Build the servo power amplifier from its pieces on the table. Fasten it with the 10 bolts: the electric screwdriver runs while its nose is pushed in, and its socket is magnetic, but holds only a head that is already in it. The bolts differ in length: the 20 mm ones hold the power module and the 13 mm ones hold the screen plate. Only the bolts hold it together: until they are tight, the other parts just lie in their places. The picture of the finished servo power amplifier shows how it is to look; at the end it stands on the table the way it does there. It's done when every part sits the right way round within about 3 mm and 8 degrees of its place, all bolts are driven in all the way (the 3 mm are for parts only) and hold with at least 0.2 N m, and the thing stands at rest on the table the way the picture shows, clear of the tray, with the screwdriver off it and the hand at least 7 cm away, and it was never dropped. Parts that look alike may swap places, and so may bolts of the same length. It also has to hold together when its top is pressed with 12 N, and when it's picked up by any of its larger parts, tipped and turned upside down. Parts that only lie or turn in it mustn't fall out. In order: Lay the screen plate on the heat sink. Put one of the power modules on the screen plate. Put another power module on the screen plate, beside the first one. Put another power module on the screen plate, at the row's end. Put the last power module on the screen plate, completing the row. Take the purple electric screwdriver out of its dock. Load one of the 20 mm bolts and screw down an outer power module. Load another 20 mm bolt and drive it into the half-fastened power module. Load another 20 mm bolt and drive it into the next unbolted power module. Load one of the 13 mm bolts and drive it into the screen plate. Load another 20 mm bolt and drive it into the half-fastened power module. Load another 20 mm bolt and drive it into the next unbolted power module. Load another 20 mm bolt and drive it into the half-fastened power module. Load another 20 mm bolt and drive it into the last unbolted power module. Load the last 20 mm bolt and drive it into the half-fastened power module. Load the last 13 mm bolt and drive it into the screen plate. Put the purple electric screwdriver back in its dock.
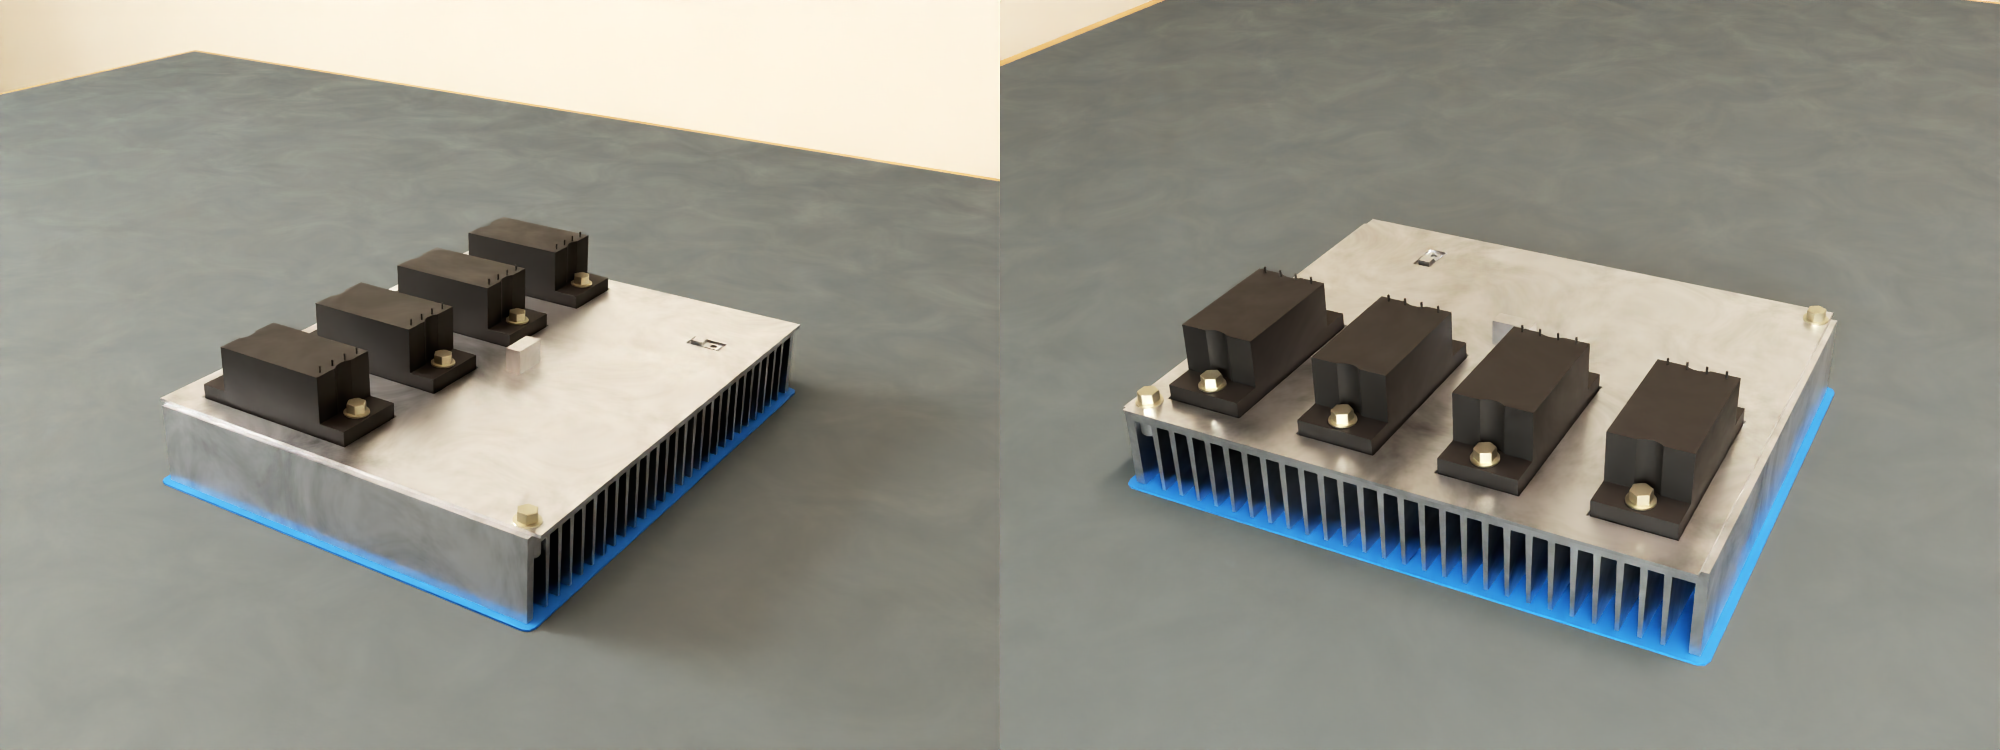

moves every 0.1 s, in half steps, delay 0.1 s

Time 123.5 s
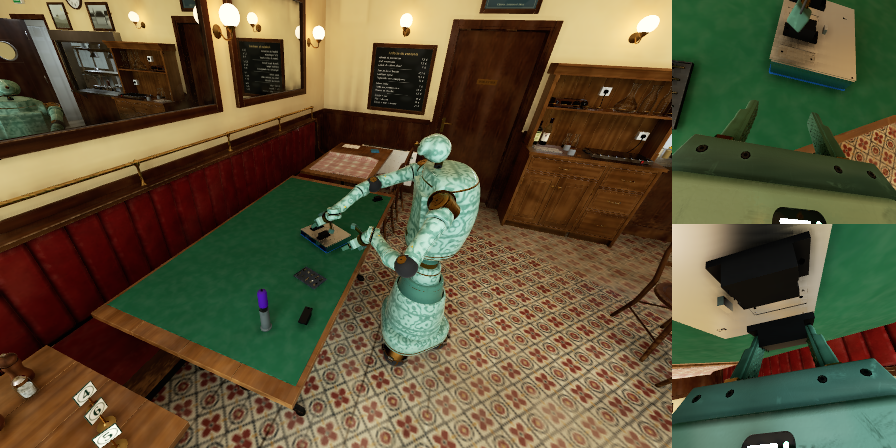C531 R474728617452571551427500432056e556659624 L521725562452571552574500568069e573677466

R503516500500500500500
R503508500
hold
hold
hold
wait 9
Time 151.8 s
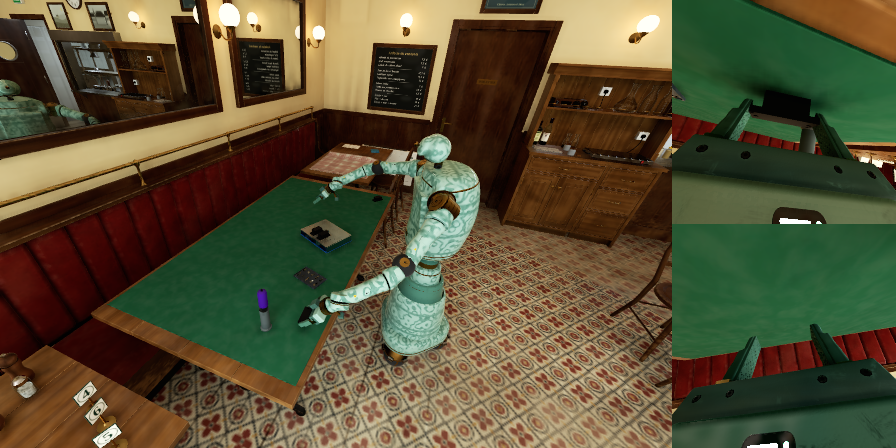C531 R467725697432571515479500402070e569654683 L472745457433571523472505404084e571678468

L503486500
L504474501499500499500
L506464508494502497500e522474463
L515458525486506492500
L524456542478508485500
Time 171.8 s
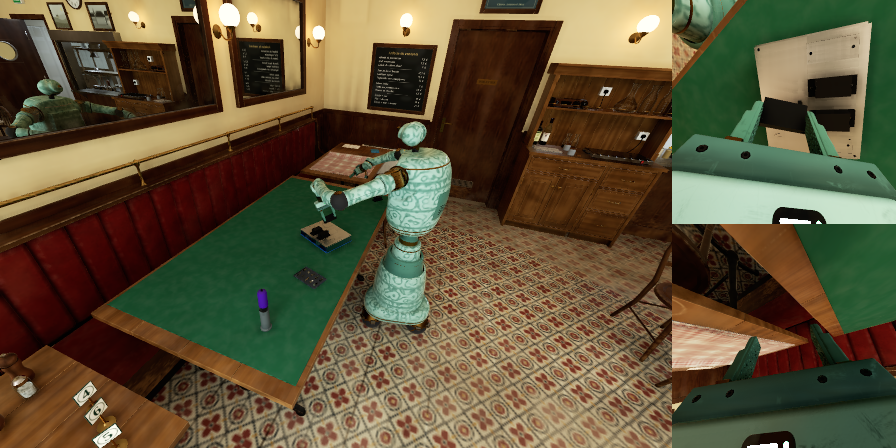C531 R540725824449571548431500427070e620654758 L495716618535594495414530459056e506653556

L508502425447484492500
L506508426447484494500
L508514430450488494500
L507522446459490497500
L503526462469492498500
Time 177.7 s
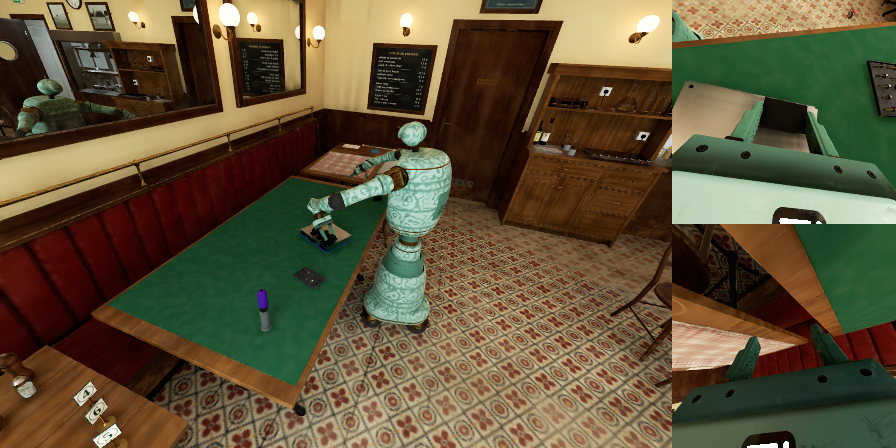C531 R540725824449571548431500427070e620654758 L498734592547571448426500433056e504660567

L499504499
L497500500
L501500499
L504500496
hold
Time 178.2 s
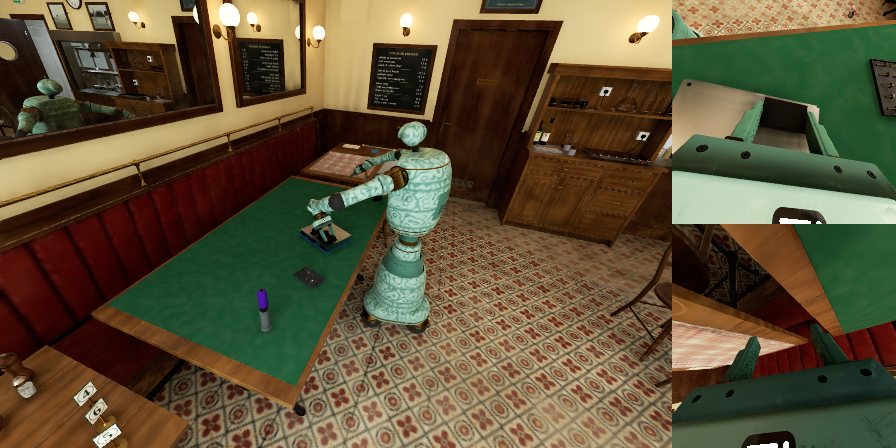C531 R540725824449571548431500427070e620654758 L498735592547571448426500433056e504660567

L503498500
L503498500500500500500
L501498496
L503498497
L504500501
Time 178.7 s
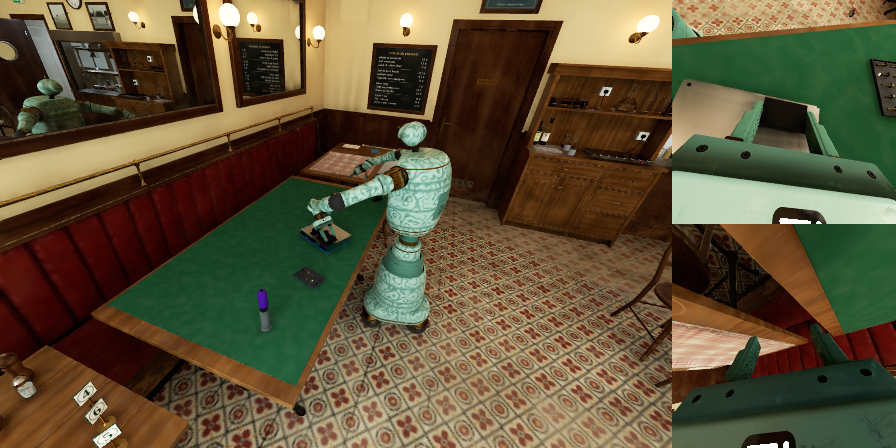C531 R540725824449571548431500427070e620654758 L498735592547572449426500432056e504660566

hold
L501502499
hold
L503502497
hold
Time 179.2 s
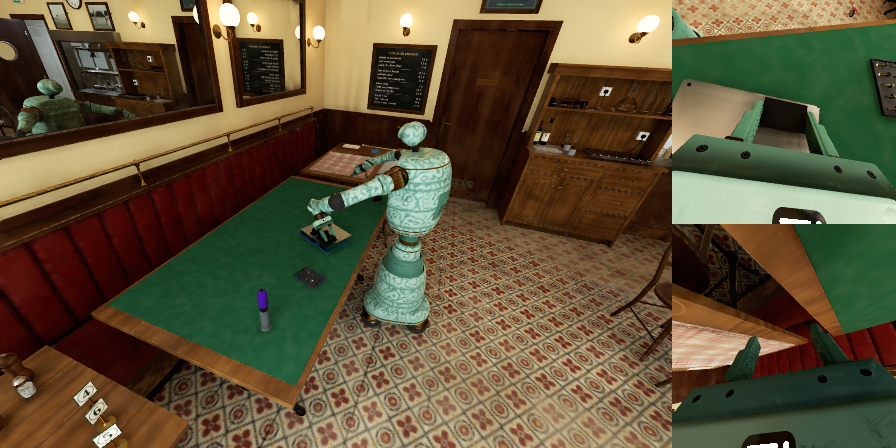C531 R540725824449571548431500427070e620654758 L498735592547571448426500433056e504660566

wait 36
L503502497499500499514
hold
hold
hold
hold
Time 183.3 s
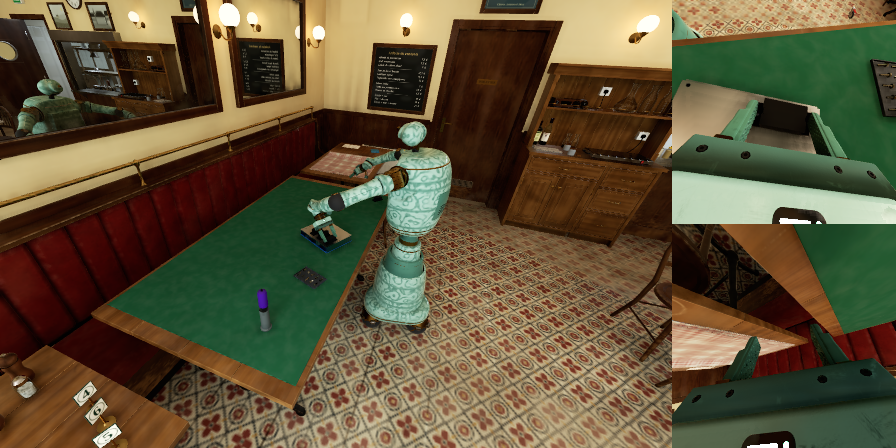C531 R540725824449571548431500427070e620654758 L498736591548571448426500432070e504660567

L500496500
L499490501
L499480501
L500472500
L503466500
L503460500
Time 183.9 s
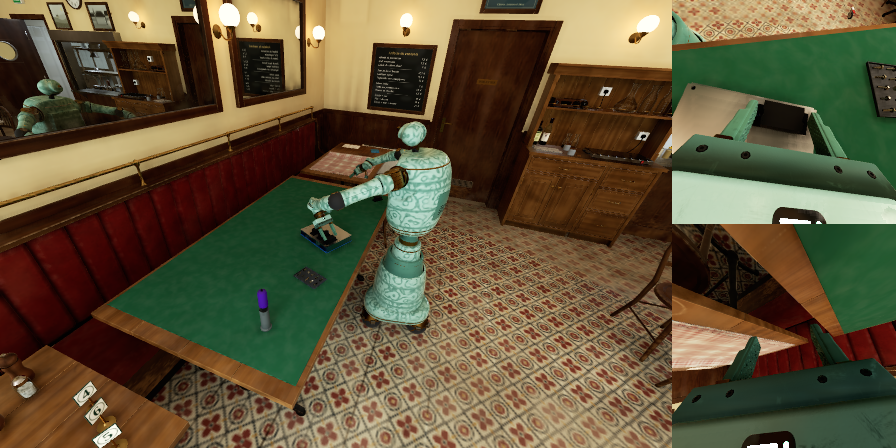C531 R540725824449571548431500427070e620654758 L498732592548571448426500433070e504658566

L503466500
L501478499
L500488500
hold
hold
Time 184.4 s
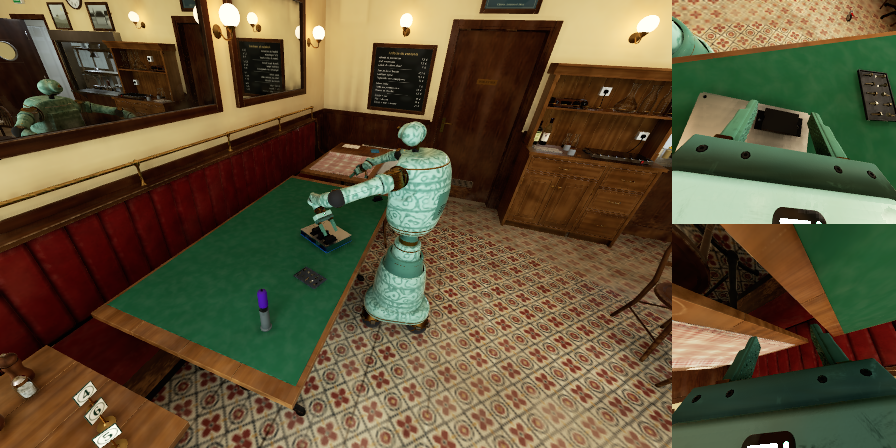C531 R540725824449571548431500427070e620654758 L498725592548571448426500432070e503654564

hold
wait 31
R501498499 L500498497
R507500493494504503500 L498488496501502501500
R514500483487508505500 L496476493501504501500
R523500470479514508500 L488460483501508501500
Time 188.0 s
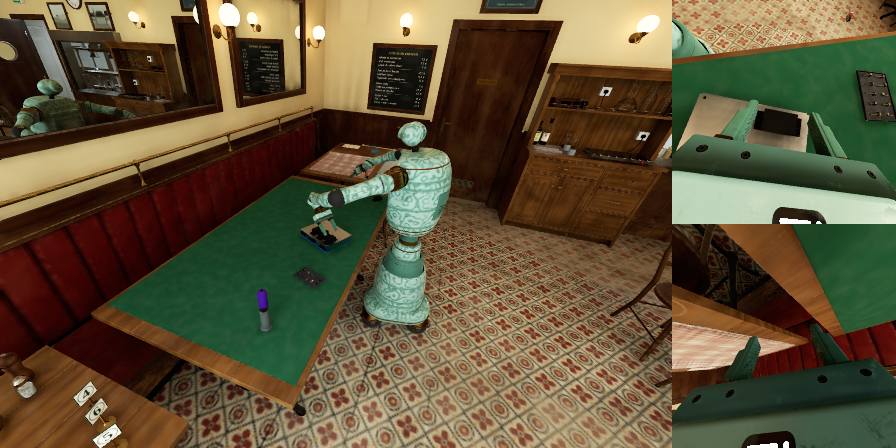C531 R540725823449572548430499428070e621653759 L498724591547571448426500433070e503653563

R534500461471520511500 L478446471501512501500
R541496451462526514500 L469438460501514501500e504448476
R546494442457530514500 L462436447501516501500e505440474
R548496435455532513500 L452440438501518501500e509446473
R546498434454534511489 L446448432500518500500
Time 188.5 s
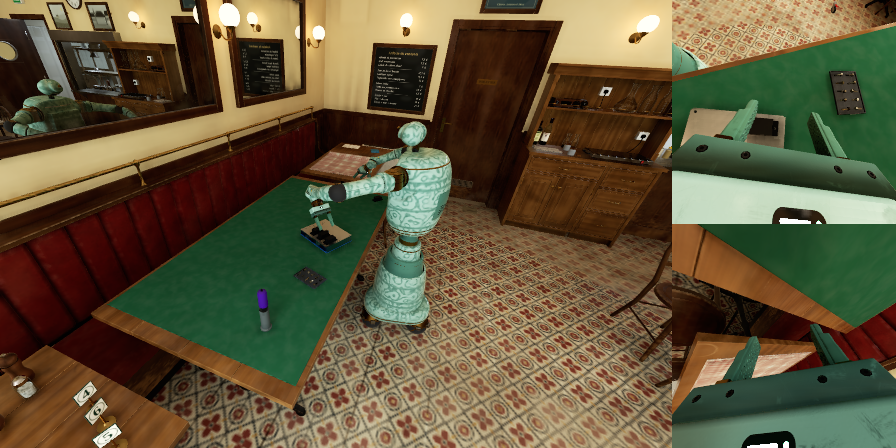C531 R549725812450579536419472449070e635648764 L491709583540573444419500442070e504642557

R546500434455534510500 L443456429500518500500
R548502435455534507500 L443464429500518500500e513482477
R548500435453536506500 L441468428499518501500
R548498435453536506500 L441470428499518501500
R548500438453536503500 L443472424499518501500
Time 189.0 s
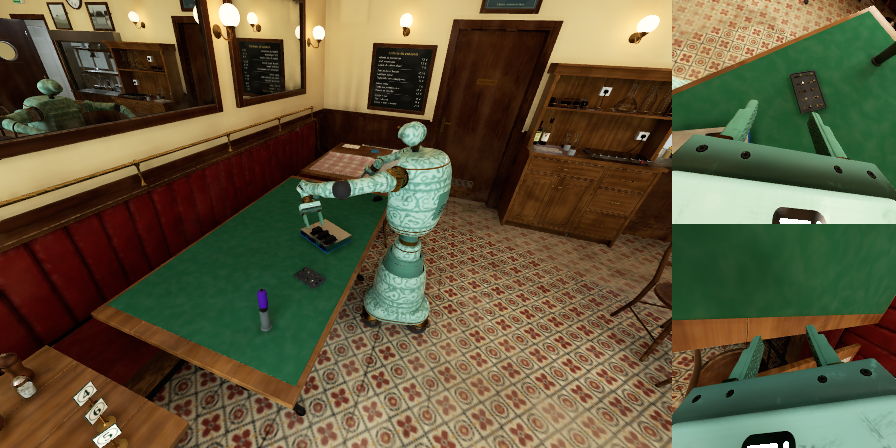C531 R562725795452586518412452494059e651646765 L475698564530574440410501456070e508635550

R549502439453536500500 L443474421497520500500
R551504438455536498500 L440478421496520502500
R550504435456538497500e544492492 L440480424496518502500
R550506435455538496500 L441486422497518500500
R549512436456538494500 L441490422497520500500
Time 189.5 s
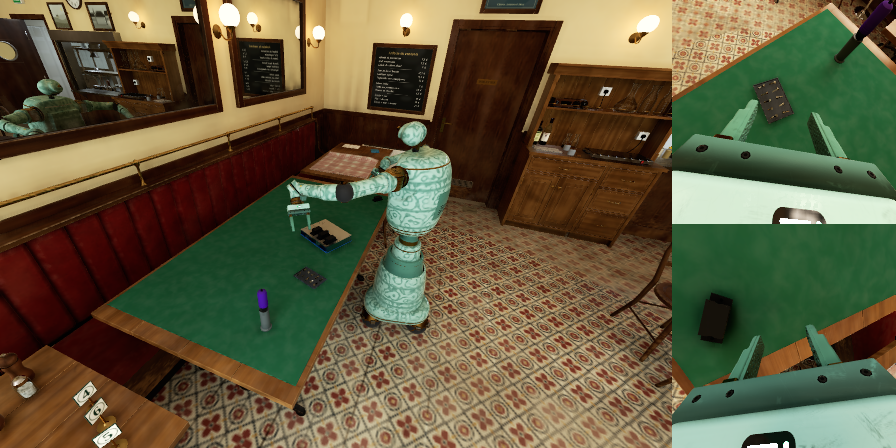C531 R575725778454589498420459544059e664645763 L459691543520573435404500472070e511637546

R546520439456536491500 L448494429496518502500
R539524444457536490500 L456496442496516502500
R531534455463532490500 L469496457496512502500
R523540467470524491500 L479498472499508501500
R515538478479516494500 L490498488499504501500
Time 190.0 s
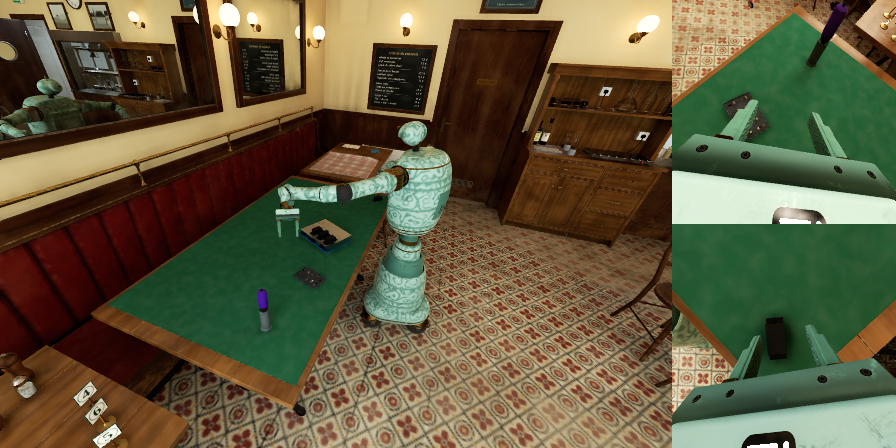C531 R587731762457588479439489579059e672646761 L446690526511571431401501485070e510639547

R508532486487510496500
R504522493
R503514497 L500500497
R501506499500500500500
L500500500
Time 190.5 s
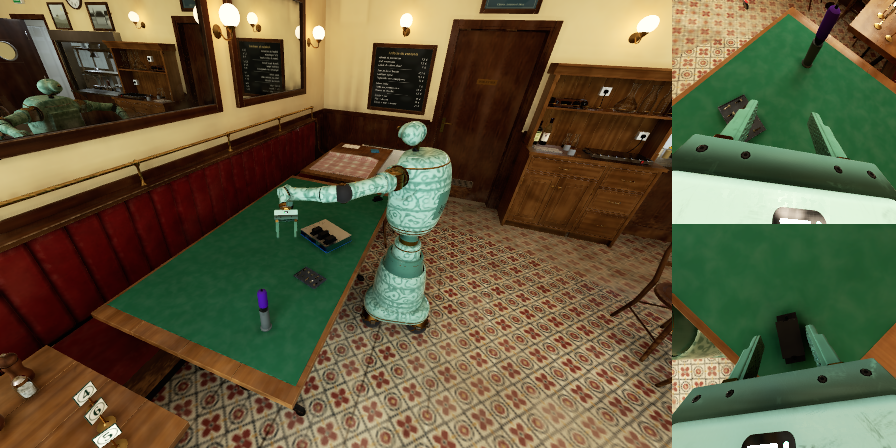C531 R589739759457586473446500584059e670649761 L445689524509571430401500487070e510639548

hold
hold
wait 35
R500502500503500497500
R500504500505500491500
R500506500508500486500
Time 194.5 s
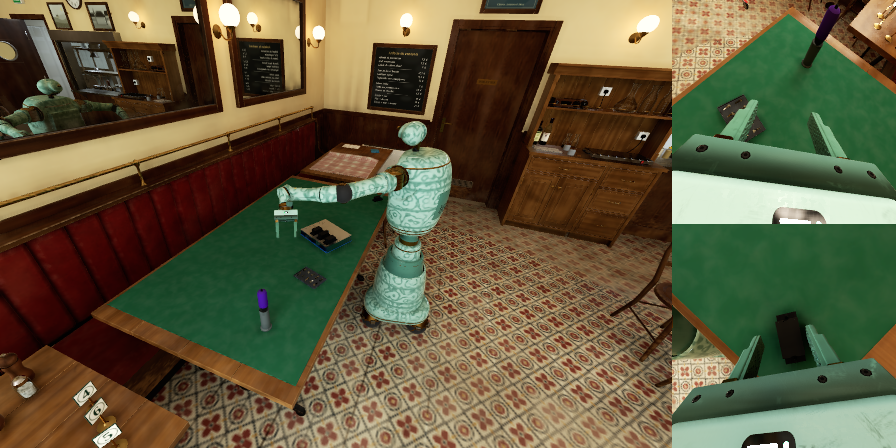C531 R589739759458587474446499584059e669649761 L445689524509571430401500487070e510639548

R499510501514500480500
R499514504516498474500e458492513
R497514506518498473500
R500518506519500471500
R502520504519500471500
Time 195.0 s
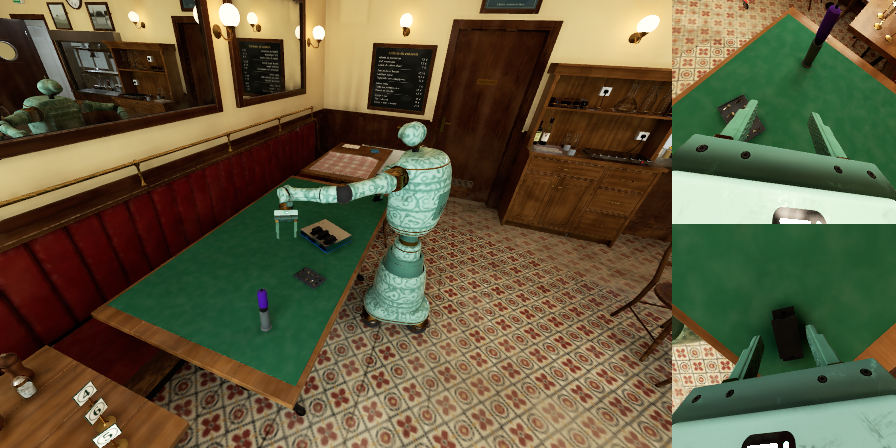C531 R588742760477596485445500584059e660648764 L445690524509571430401500487070e510640547

R500518506516500474500
R500514506515500478500
R503510503511500486500
R503506500505500491500
R503504500
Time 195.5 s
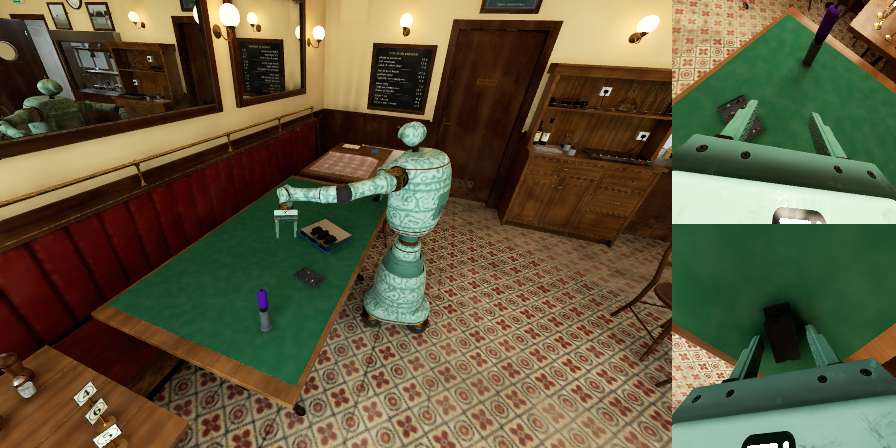C531 R589747761498600499445500584059e648649764 L445690524509571430401500487070e510639547

hold
hold
R501498499500500500460
R501498499500500500460
R500498500500500500460
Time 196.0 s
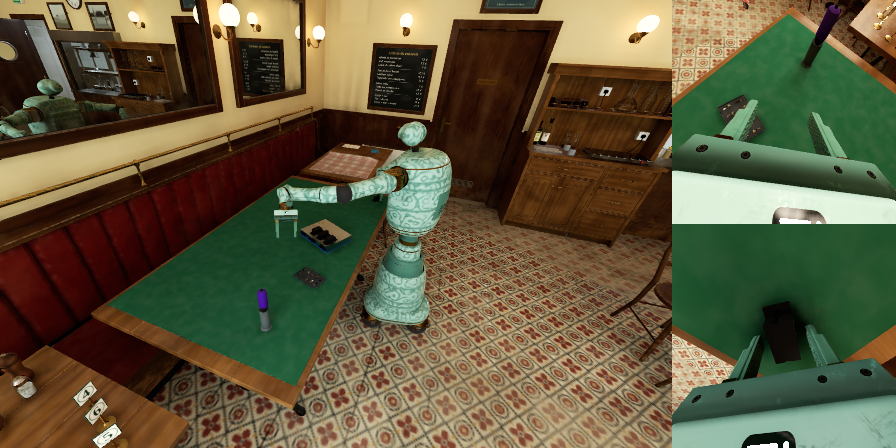C531 R589748761500600500446500584051e647649764 L445689524509571430401500487070e510639547

R500500500500500500490
R500500500500500500490
R500500500500500500490
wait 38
R500496500 L500496500
R501488499 L500492500
R501476499 L501488501
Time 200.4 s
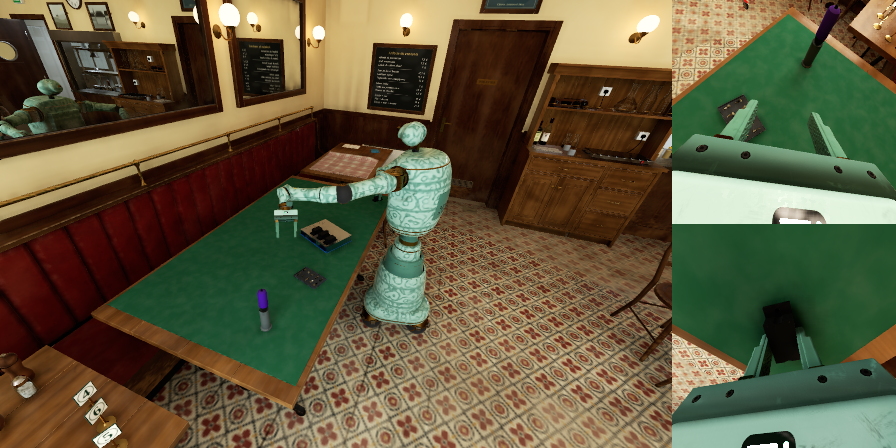C531 R589747761500600500445500584033e647649764 L445689524509571430401500487070e510639547

R501464499 L503486500
R501448499e511470503 L501486499
R501434499 L500488500
R500428500 L500492500
R500430500
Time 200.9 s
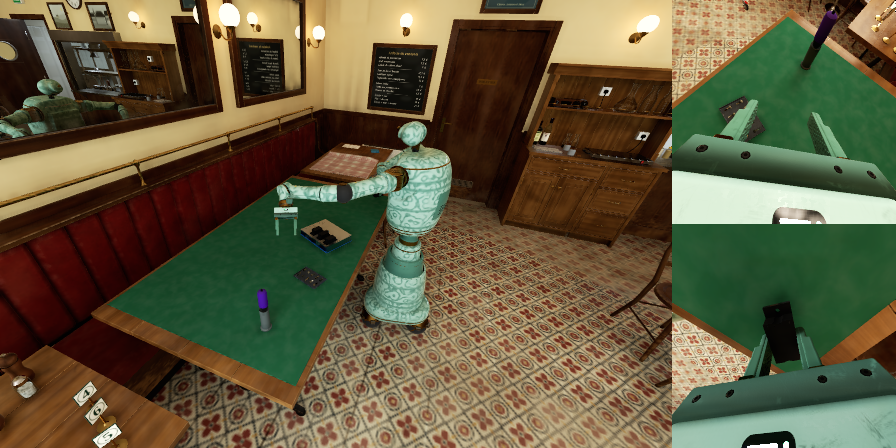C531 R589736761499600500445500584033e651642765 L445686524509571430401500487070e510638547

R501444501
R503462500
R500478500
hold
R500498500
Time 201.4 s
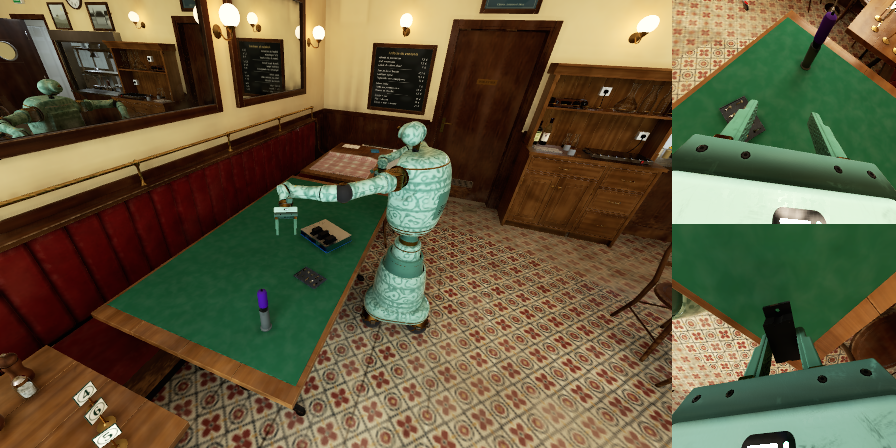C531 R589723761500600500446500584033e655637765 L445686524509571430401500487070e510638547

hold
hold
hold
B500502501
B499506502
B498512505
